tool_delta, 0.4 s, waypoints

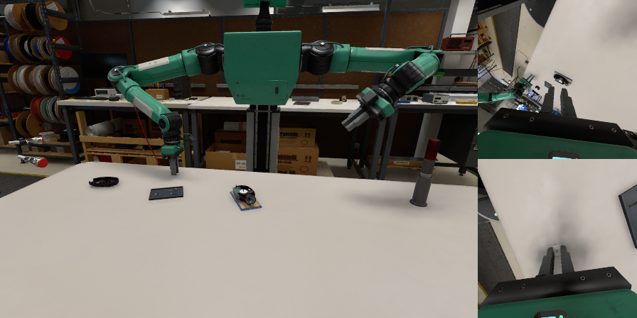R -268 396 985, 0 100 0, -17 0 -99, 14. L 356 164 814, -70 71 12, 24 39 -89, 14. Base. Camera 1170, 0 33 95, 100 0 0

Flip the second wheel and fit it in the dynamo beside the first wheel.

R501500499500500499486 L501500500 B500500500
